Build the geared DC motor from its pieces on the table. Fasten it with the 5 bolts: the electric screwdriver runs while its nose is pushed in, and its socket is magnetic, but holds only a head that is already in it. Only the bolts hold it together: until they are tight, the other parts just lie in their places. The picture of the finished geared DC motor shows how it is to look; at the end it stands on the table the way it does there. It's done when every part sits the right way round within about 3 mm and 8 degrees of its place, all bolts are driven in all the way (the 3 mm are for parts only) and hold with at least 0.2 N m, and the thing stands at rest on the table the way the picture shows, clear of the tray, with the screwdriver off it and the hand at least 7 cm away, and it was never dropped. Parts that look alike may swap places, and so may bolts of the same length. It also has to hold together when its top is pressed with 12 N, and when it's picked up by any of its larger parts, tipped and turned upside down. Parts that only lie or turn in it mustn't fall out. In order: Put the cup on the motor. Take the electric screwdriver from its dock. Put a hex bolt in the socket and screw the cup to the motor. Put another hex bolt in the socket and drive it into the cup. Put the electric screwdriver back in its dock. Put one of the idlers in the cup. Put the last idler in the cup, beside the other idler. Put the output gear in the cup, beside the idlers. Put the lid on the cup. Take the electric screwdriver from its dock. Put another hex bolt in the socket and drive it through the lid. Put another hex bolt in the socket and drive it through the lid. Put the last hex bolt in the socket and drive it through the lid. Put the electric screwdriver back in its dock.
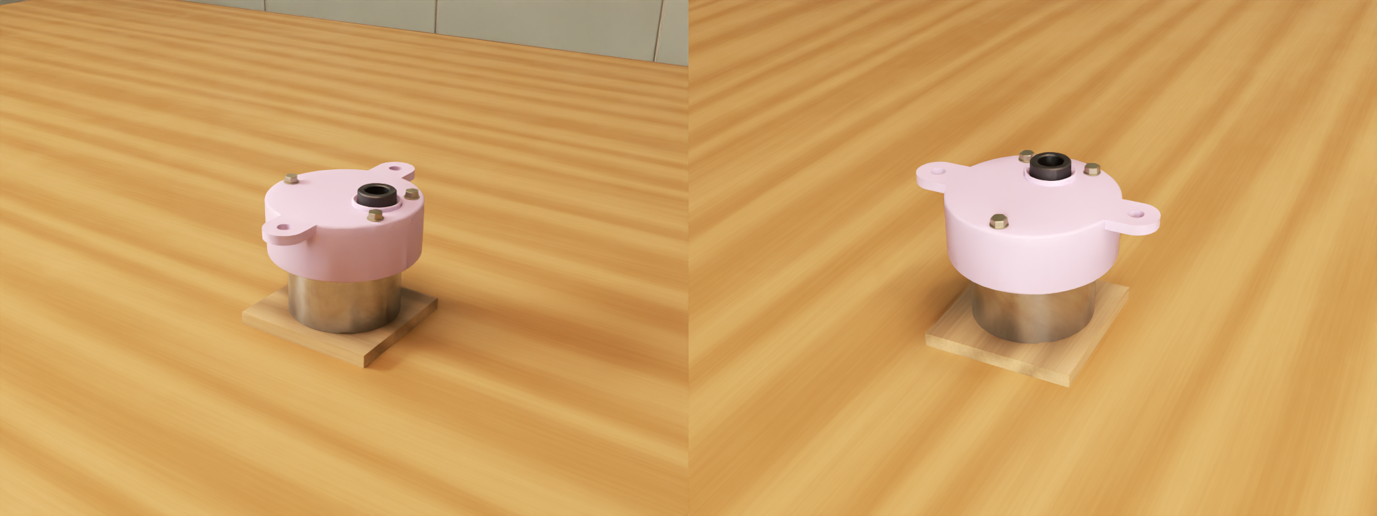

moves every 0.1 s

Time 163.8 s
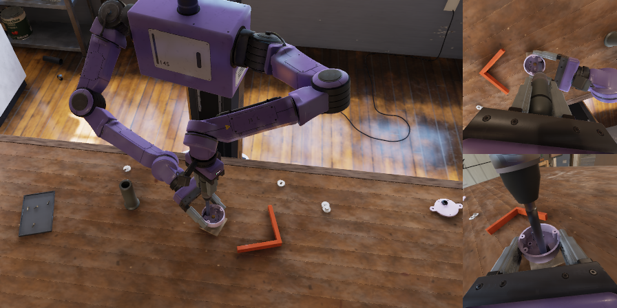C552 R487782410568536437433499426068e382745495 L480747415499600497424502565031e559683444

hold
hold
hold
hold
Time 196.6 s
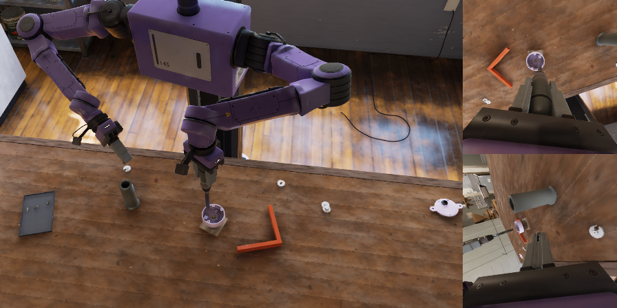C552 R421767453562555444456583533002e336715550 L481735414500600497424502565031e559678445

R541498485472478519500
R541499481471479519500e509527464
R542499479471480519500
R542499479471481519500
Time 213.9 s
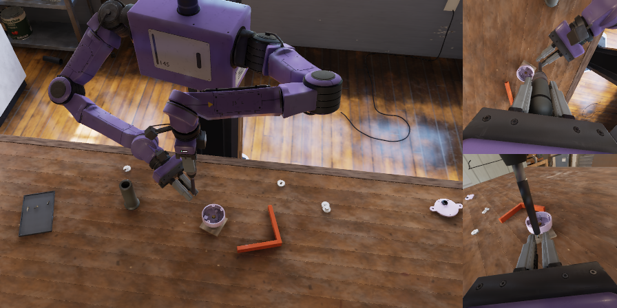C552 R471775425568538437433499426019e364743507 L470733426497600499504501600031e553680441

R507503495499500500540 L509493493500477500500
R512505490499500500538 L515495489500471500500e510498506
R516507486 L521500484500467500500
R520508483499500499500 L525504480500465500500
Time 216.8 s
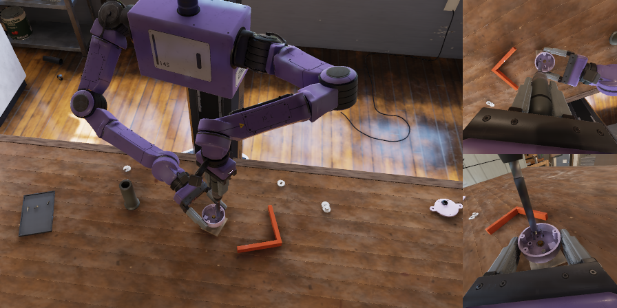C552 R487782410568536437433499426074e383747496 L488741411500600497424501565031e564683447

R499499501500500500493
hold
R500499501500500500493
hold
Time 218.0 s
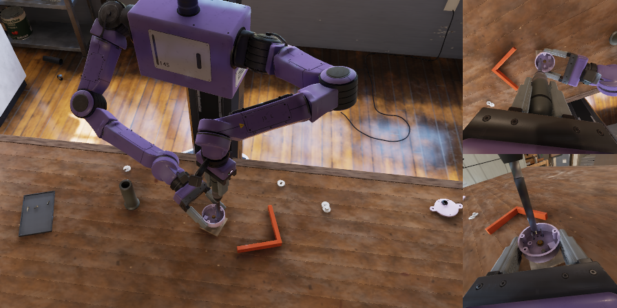C552 R487782410568536437432499426068e383747496 L488741411500600498424501565031e564683447

hold
hold
hold
hold
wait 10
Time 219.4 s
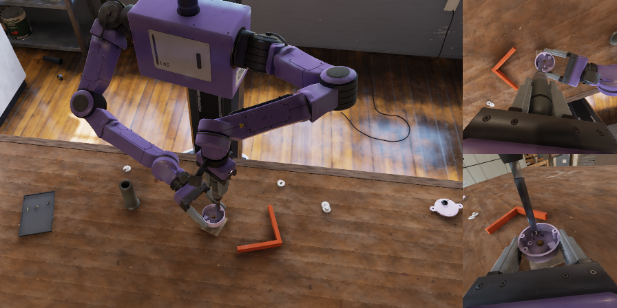C552 R487782410568537437432498426068e383747496 L488741411500600498424501565031e564683447

hold
hold
hold
hold
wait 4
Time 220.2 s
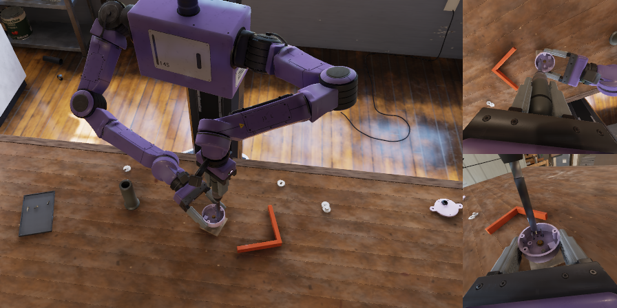C552 R487782410568537437432498426068e383747496 L488741411500600498424501565031e564683447

L500500500
L499502500
L499503500
L499503500
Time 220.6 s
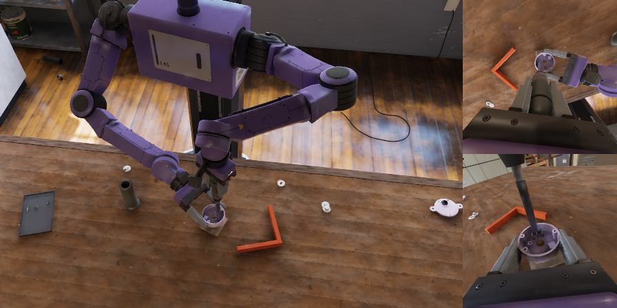C552 R487782410568537437432498426068e383747496 L488742410500600498424501565031e564683447

L500502500
L500502500
hold
L500501501
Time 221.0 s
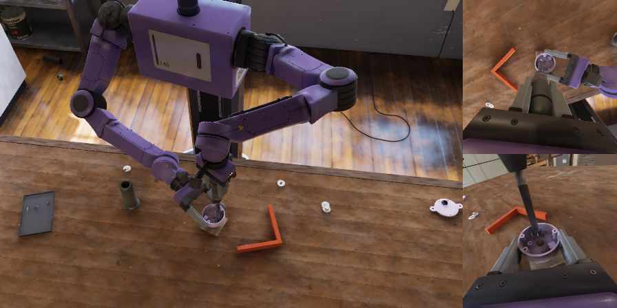C552 R487782410568537437432498426068e383747496 L488742410500600498424501565031e564683447

hold
hold
L501499501
hold
L500499502
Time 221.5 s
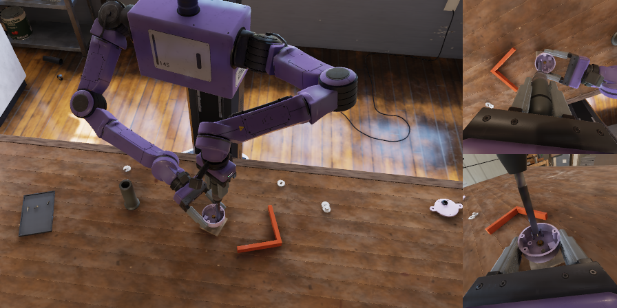C552 R487782410568537437432498426068e383747496 L488743410500600498424501565031e564683447

L499499502
L498499501
L498499499
L499499498500499500500
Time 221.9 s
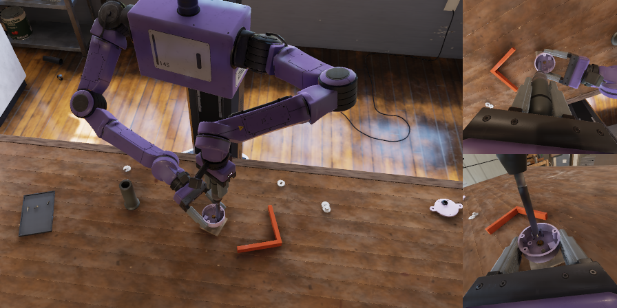C552 R487782410568537437432498426068e383747496 L488743411500600497424501565031e564683447

L501499499
L502499501
L501500502
hold
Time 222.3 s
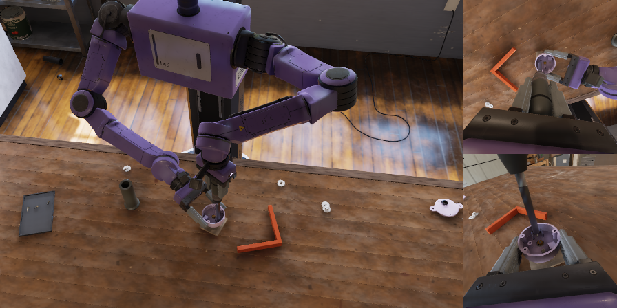C552 R487782410568537437432498426068e383747496 L488743410500600497424501565031e564683447

L499501501
L499502501
hold
hold
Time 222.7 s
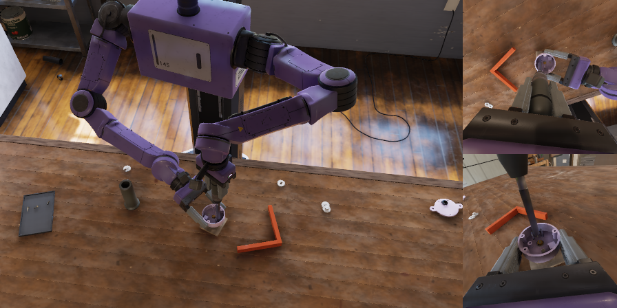C552 R487782410568537437432498426068e383747496 L488744410500600498424502565031e564684447

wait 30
L500499500
L500501500
L500504500
L500507501
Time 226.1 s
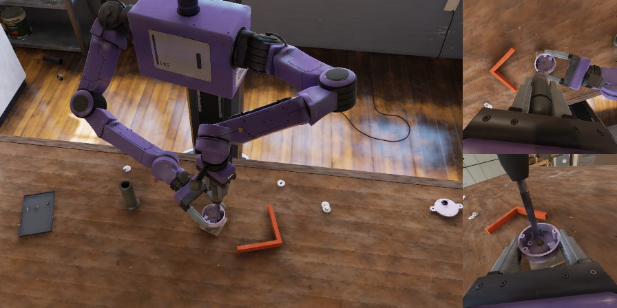C552 R487782410568537437433498426068e383747496 L488745410500600498424501565031e564684447

L500508501
L500510501
L500511500
hold
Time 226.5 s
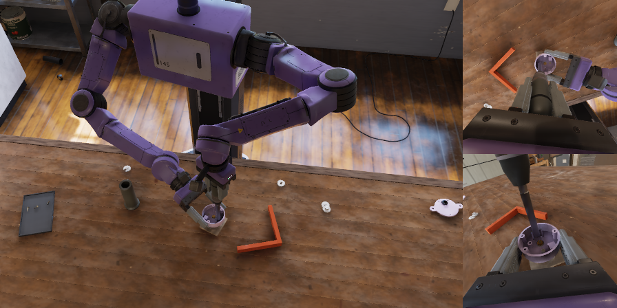C552 R487782410568537437432498426068e383747496 L488746410500600497424502565031e564684447

L500508500
hold
hold
hold
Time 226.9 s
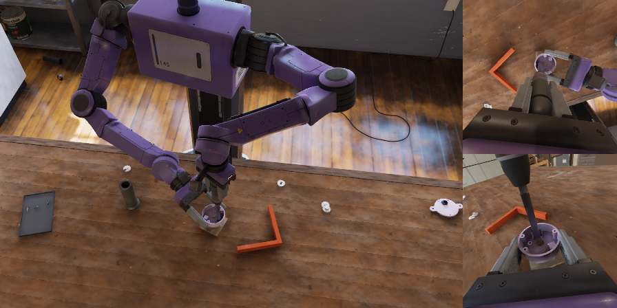C552 R487782410568537437432498426068e383747496 L488746410500600497424502565031e564684447

hold
hold
hold
hold
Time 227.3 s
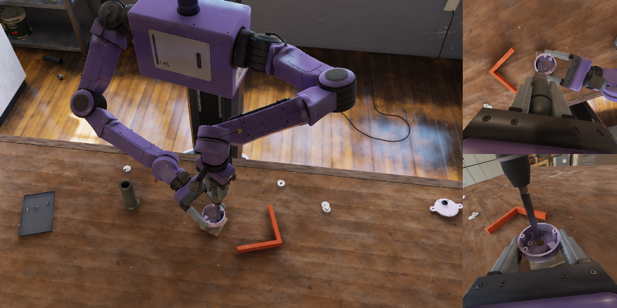C552 R487782410568537437432498426068e383747496 L488746410500600497424502565031e564684446

hold
L500508500
hold
hold
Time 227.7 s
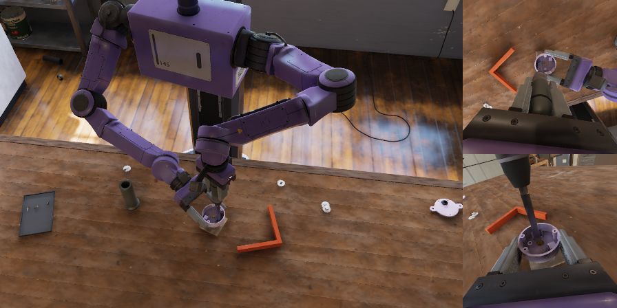C552 R487782410568537437432498426068e383747496 L488746410500600497424502565031e564684446

hold
hold
hold
hold
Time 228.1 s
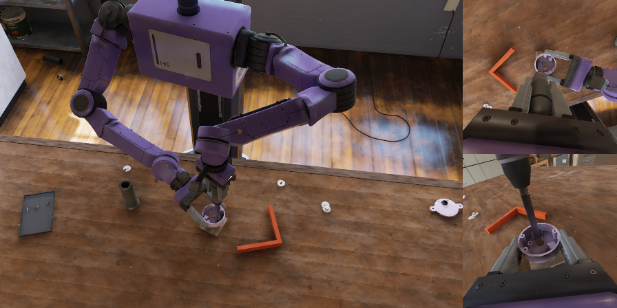C552 R487782410568537437432498426068e383747496 L488746410500600497424502565031e564684446

L500508500
hold
hold
hold
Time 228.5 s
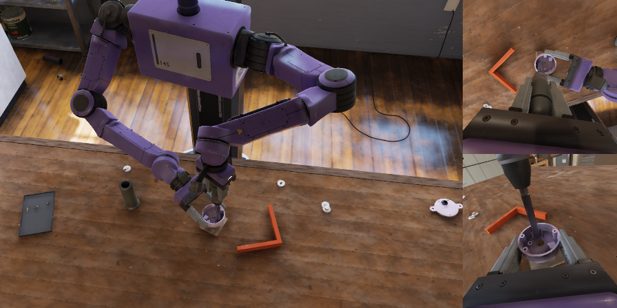C552 R487782410568537437432498426068e383747496 L488746410500600497424502565031e564684446

hold
hold
hold
hold
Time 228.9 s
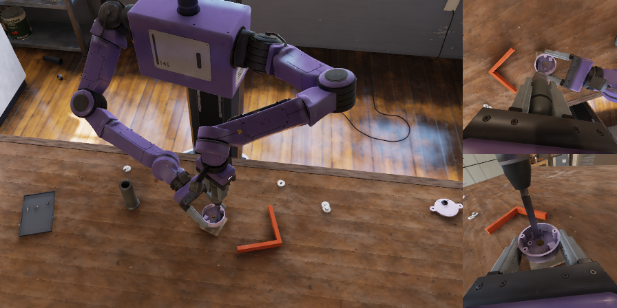C552 R487782410568537436432498427068e383747496 L488746410500600497424502565031e564684446

L500508500
hold
hold
hold
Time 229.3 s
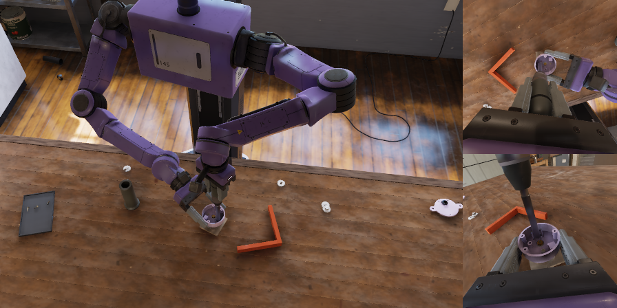C552 R487782410568537436432498427068e383747496 L488747410500600497424502565031e564684446

hold
hold
hold
hold
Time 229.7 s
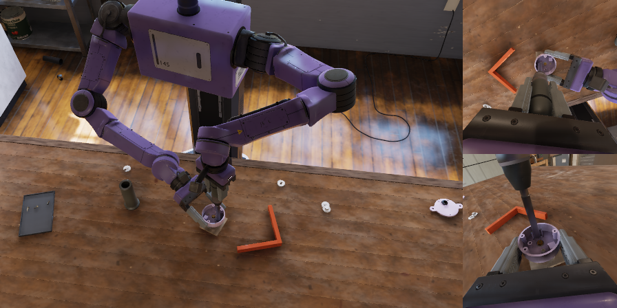C552 R487782410568537436432498427068e383747496 L488747410500600497424502565031e564684446

L501508500
hold
hold
hold
L500508500
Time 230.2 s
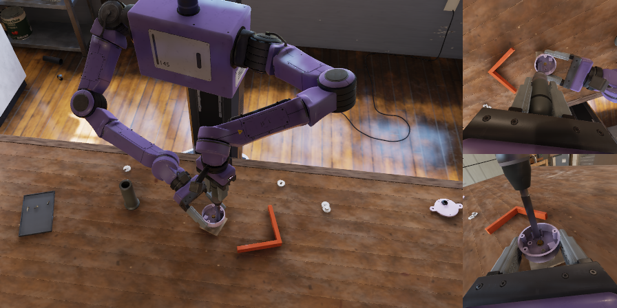C552 R487782410568537436432498427068e383747496 L488747410500600497424502565031e564684446

hold
hold
Le472422518
hold
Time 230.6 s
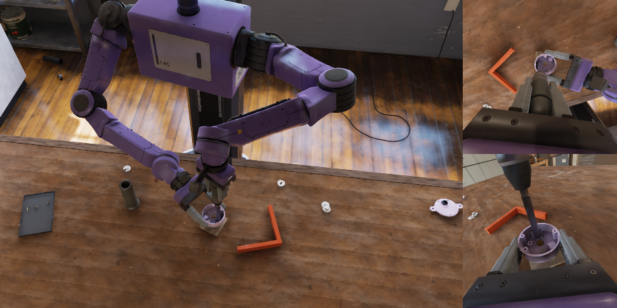C552 R487782410568537436432498427068e383747496 L488747411501600497424502565031e563683446

hold
hold
hold
hold
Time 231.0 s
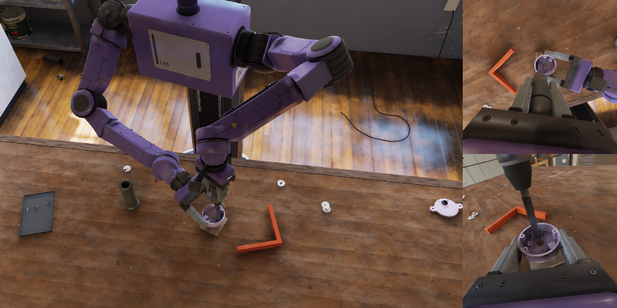C552 R487782410568537436432498427068e383747496 L488747410500600497424502565031e557665451

hold
hold
hold
hold
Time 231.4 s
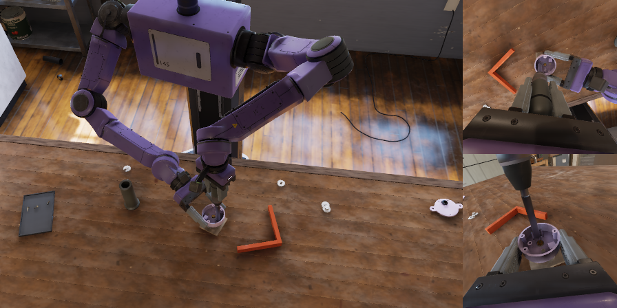C552 R487782410568537436432498427068e383747496 L488747410500600497424502565031e557664451

hold
hold
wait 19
L502506501
L501505501
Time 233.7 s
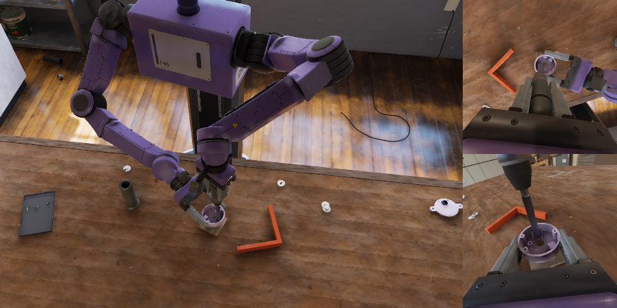C552 R487782411568537437432498426068e383747496 L488747410499600497424502565031e557664451

L501500501
L501495501
L501487501
R501499499500500499520 L501480501
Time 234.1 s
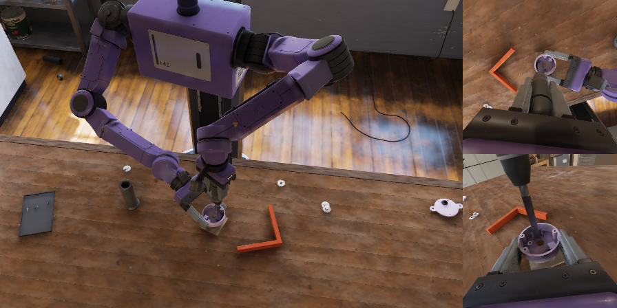C552 R488782411569536437433499426068e383747496 L488745410500600497424502565031e557664452

L501473501
R499501500 L500470501
L500475501
R498501501 L499481500
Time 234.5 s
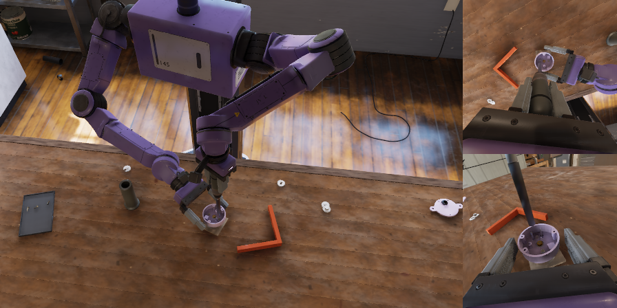C552 R487782410568536437432499426088e383747496 L488736411500600497424501565031e557661454

R496499504 L500488500
R492497508
R485493514 L497494501
R478489518502500500500 L493492502
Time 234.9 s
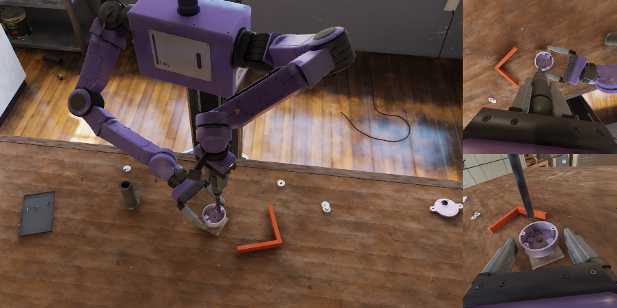C552 R485780413568536437432499426088e380747498 L488734411500600498424501565031e557660455

R472481522505502499500 L485484504
R468473525510503499500 L477477507
R465466525517506498500e460473509 L468471510
R463461524522508497500 L460469512
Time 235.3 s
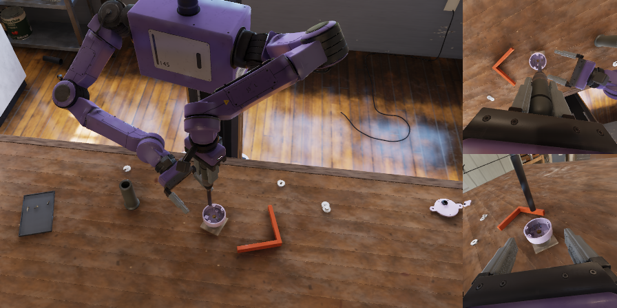C552 R474772420566543438429509430088e368742501 L480727413500600498424502565031e552656455

R460463524526511497500 L453474514
R456467526528512497493 L448480514
R451477528529514498500e463464515 L444488516
R446487530529515498493 L441494516
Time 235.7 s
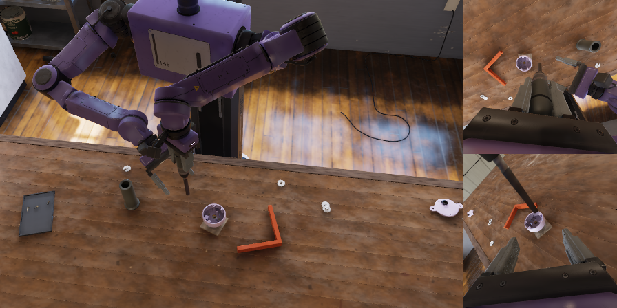C552 R460762429560558445421530446074e356730505 L464721417500600498424502565031e540650455

R442495532529516499500e466472529 L440497517
R439498533528517499493 L440499518
R438500534527518500500 L440499518
R438501534526519501493e472473539 L440499518
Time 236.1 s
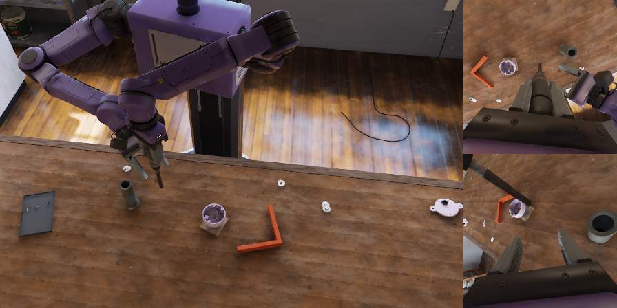C552 R441761440551572454414544474060e345721515 L445721423501600498424502565031e523648454

R438502534526520501500 L440499517
R438502534525521502493 L441499516
R438502535524522502500e483477542 L447501515
R438501536524522503493 L455503513
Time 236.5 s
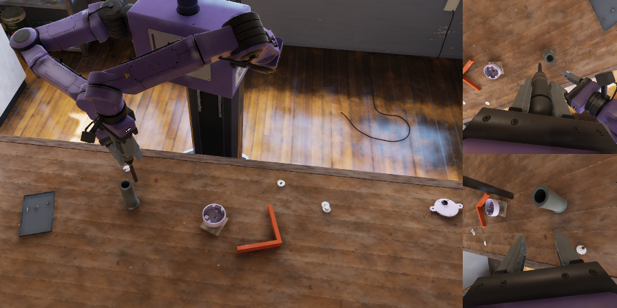C552 R421762451540584464411545506046e338713528 L426721428501600498424502565031e506650455

R438501536523523504500 L468504509
R438500535522524505493 L480504505
R438500535521525506500e495485540 L491502502
R438500535520525507493 L497501500e498503498
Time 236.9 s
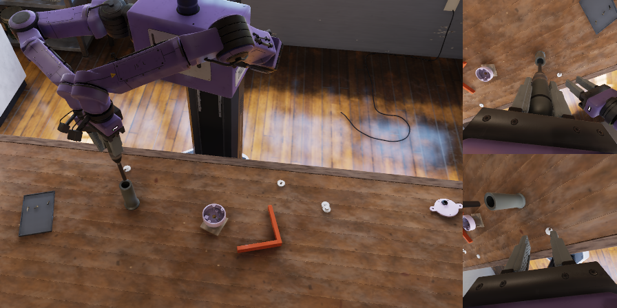C552 R401762462528593476415536539032e335707542 L419722430500600497424502565031e498652455

R437500535519526507500
R437500535518526508493
R437499535517527509500
R437499534517527510500
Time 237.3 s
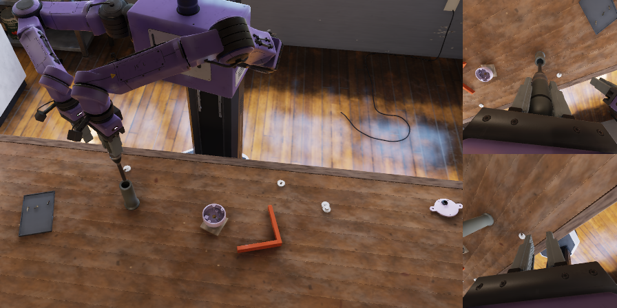C552 R381762474515598488429519568025e335704555 L419722430500600497424502565031e498652455

R441499532515525510500
R446499529513523510500
R457499523510518508500
R469500517507513506503
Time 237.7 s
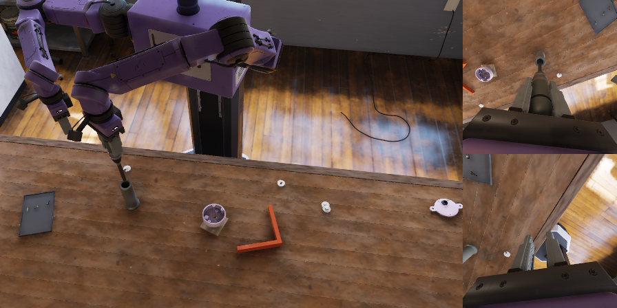C552 R364762482504600499446503584026e336702563 L419722430500600497424502565031e498652455

R482500511504508504500
R491500506502504502496
hold
hold
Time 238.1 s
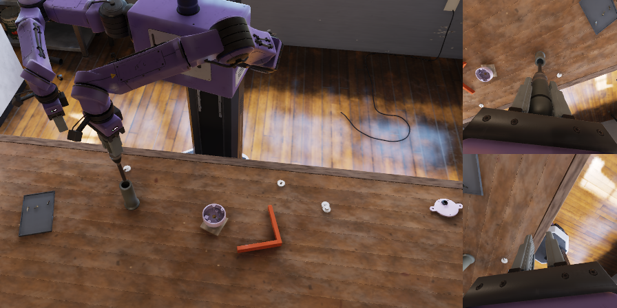C552 R361762484502600501451500587024e336701565 L419722430500600497424502565031e498652455

R500500500
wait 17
L500501501
L500504501
L499511501
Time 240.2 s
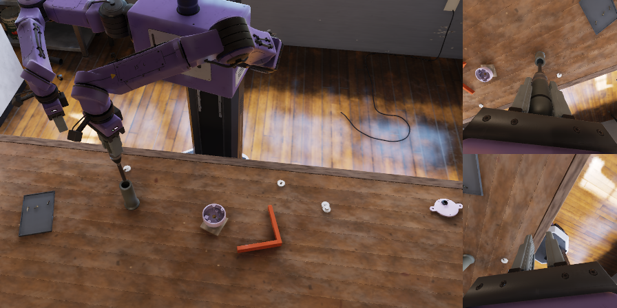C552 R361762484501600501451500587024e336701565 L419723430500600497424502565031e498653455

L499519500
L500528500
L500534499
L501539499
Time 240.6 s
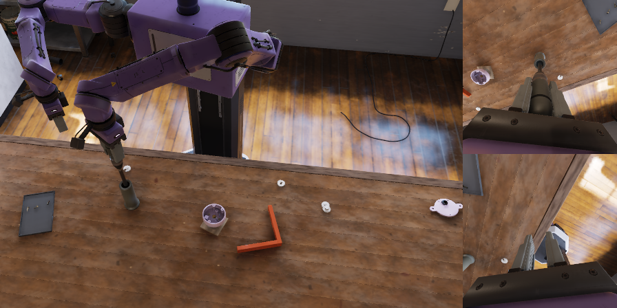C552 R361762484501600501451500587024e336701565 L419731430500600497424502565031e497655453

L500541500
L500541501
L500538501
L501533501
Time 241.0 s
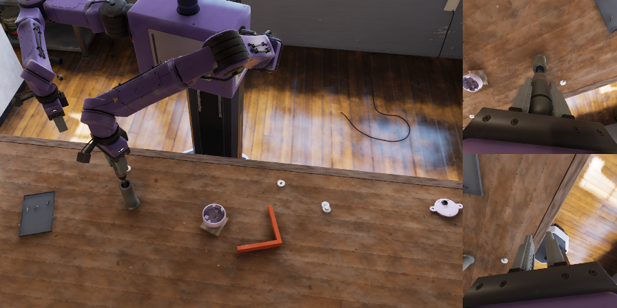C552 R361762484501600501451500587024e336701565 L419744430500600498424502565031e495659451

L501527500
L501520500
L500514500
L500509501
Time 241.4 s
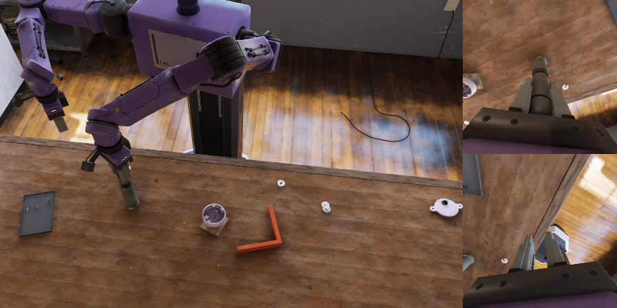C552 R361762484501600501451500587024e336701565 L419752429500600497424502565031e493662449

L500505501
hold
hold
hold
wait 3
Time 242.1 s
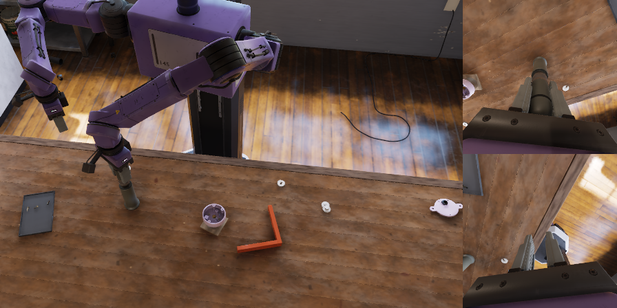C552 R361762484501600501451500587024e336701565 L419754430500600497424502565031e493663449

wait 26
L500500501500500500515
hold
hold
hold
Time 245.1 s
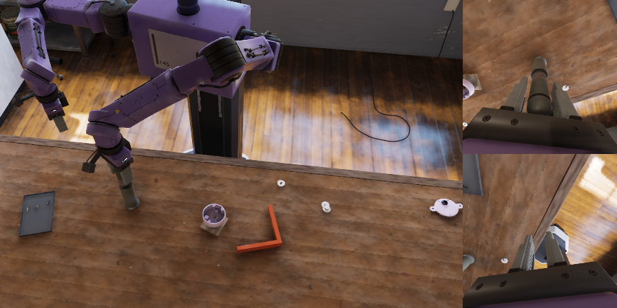C552 R361762484501600501451500587024e336701565 L419754430500600497424502565046e493663449

L501501499
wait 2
L500500500
L500499500
L500496500
